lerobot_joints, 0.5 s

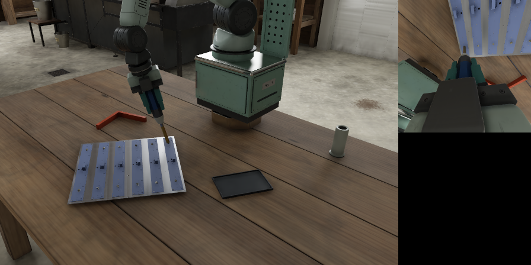R joints 20 38 16 122 -7 35 -54, 352 -47 148, -22 13 -97, 78 -57 -25, 31. Camera 975 748 609, -63 -61 -48, -70 72 0
{"j1.pos": 20.2, "j2.pos": 37.9, "j3.pos": 16.4, "j4.pos": 121.5, "j5.pos": -6.5, "j6.pos": 35.4, "j7.pos": -54.4, "grip.pos": 33}

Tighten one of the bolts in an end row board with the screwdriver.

{"j1.pos": 17.1, "j2.pos": 34.0, "j3.pos": 14.6, "j4.pos": 127.9, "j5.pos": -8.0, "j6.pos": 27.3, "j7.pos": -51.0, "grip.pos": 0}
